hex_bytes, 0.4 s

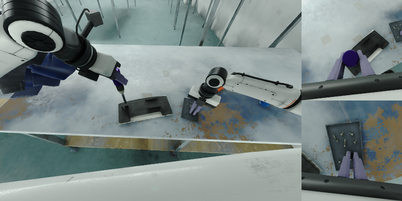R 248 514 293, 0 100 0, 83 0 -56, 10. L -125 280 306, 20 86 46, 92 1 -40, 37. Base. Head -6 54. Camera 531, 0 81 59, 100 0 0

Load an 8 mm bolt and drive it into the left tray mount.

802803825800800800FFF800800800800800800CA3800800800800800
